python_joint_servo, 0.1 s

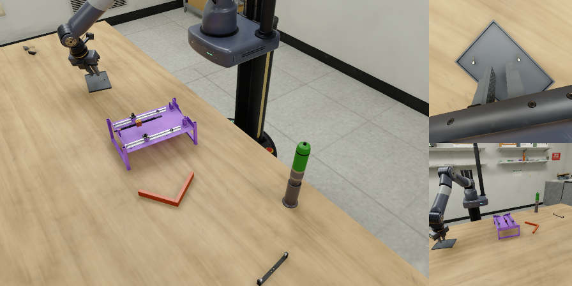R joints 23 78 51 -19 66 122, 534 -272 44, -33 -19 -93, -70 71 11, 18. Torso joints 590. Base. Camera 936 1095 842, -46 -58 -67, -79 61 1
arm.servo_j([0.398, 1.369, 0.884, -0.336, 1.149, 2.121])
arm.gripper.move(0.018)
torso.move(0.590)
base.move(0.000, 0.000, 0.000)

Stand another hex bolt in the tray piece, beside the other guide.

arm.servo_j([0.423, 1.427, 0.777, -0.356, 1.199, 2.244])
